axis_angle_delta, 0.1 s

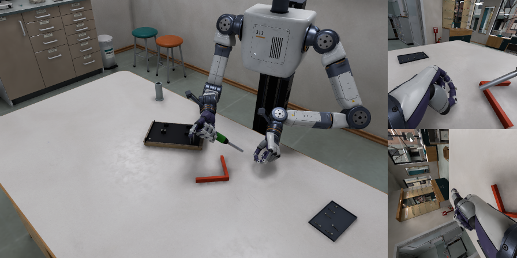R 644 -10 232, 54 73 41, 73 -17 -67, 0, tips 54 100 78, 23 34 62, 5 30 66, -11 33 71, -28 43 75. L 512 132 42, 59 -40 -71, -67 -73 -14, 0, tips 18 -39 106, 20 -51 108, 7 -45 63, -10 -43 56, -22 -42 51. Base. Camera 1403 373 856, -69 -41 -59, -51 86 0

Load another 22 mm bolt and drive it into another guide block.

right position: 0.0 0.0 0.1; rotation: -0.03 1.00 -0.03 0.3; thumb: 0.0 0.0 0.0; index: -0.1 0.2 -0.1; middle: 0.0 0.2 -0.4; ring: 0.0 0.1 -0.3; little: 0.0 0.0 -0.1
left position: -0.5 -1.8 0.4; rotation: -0.71 -0.62 0.34 5.9; thumb: 0.1 -0.4 -0.2; index: 0.1 0.4 -0.3; middle: 0.0 0.0 0.0; ring: 0.0 0.0 0.0; little: 0.0 0.0 0.0
base: 0.0 0.0 0.0
